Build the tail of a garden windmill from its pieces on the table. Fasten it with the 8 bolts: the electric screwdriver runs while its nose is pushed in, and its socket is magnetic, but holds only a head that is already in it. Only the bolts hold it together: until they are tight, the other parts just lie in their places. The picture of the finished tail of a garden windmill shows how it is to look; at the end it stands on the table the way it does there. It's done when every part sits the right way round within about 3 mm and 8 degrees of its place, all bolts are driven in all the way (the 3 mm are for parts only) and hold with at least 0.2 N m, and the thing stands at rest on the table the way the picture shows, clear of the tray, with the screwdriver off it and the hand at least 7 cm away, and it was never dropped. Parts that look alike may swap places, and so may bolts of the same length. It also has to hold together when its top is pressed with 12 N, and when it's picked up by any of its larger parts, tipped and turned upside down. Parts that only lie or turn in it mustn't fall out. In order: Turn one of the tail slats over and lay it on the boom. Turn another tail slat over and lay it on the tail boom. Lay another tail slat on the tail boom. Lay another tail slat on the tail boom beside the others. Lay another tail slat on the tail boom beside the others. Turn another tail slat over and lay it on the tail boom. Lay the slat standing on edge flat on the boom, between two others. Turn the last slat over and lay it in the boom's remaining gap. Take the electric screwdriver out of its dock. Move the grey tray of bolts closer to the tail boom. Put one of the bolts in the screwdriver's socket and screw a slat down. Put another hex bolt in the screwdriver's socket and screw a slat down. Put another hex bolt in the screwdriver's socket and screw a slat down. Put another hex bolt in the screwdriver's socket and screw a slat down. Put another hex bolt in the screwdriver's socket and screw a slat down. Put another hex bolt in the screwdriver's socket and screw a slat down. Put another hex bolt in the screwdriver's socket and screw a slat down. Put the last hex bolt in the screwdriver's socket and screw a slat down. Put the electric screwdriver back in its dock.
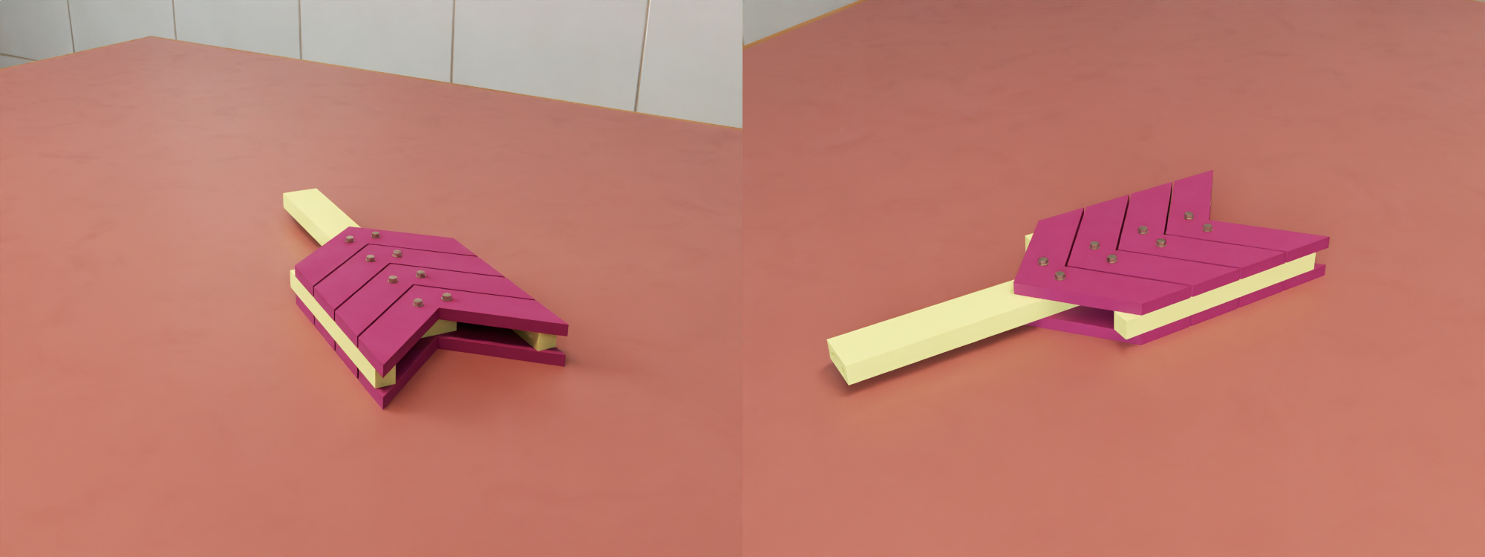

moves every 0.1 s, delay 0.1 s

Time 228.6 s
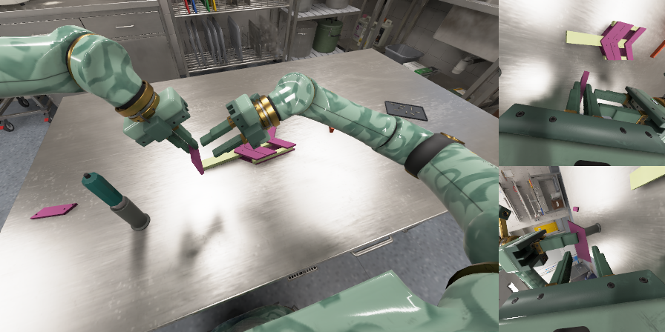C552 R477580324414542472540591513037e589572312 L468582327539591513586459529008e397518269 E482552

R491504496
R490504496
R490503496500500500500
R492502497
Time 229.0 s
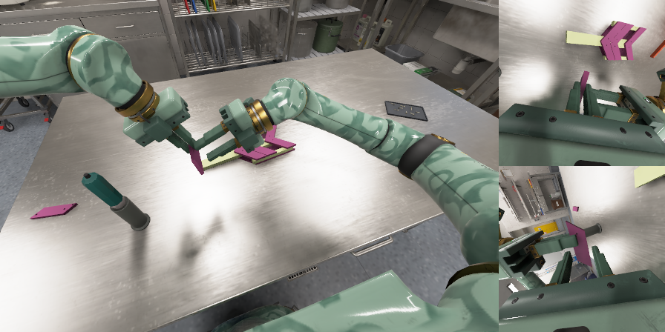C552 R473582323414542472540591513037e586574312 L468582327539591513586459529008e397518269 E482552

R495502498
hold
R499500499
hold
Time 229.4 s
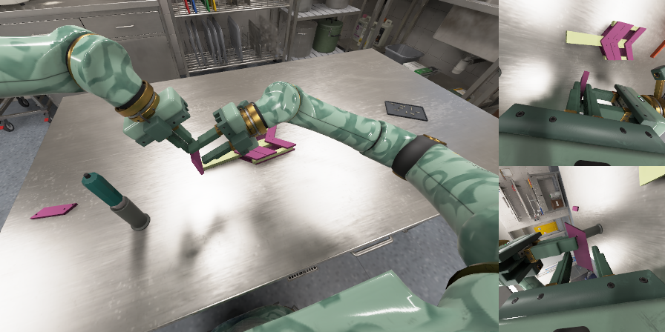C552 R470583322414542471540591513037e584575313 L468582327539591513586459529008e397518269 E482552

R500500500500500500462
hold
hold
hold
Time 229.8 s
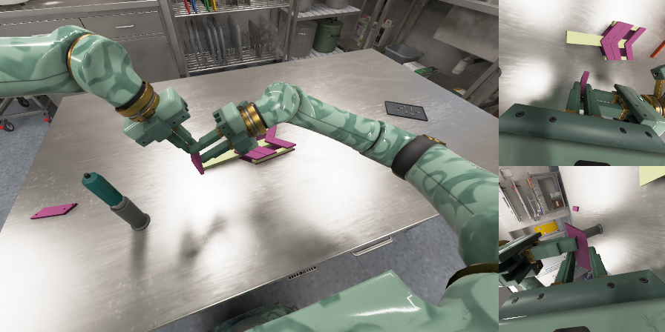C552 R470583322414542471540591513027e584575313 L468582327539591513586459529008e397518270 E482552

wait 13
L501499500500499500520
hold
R500499499 L500499499
hold
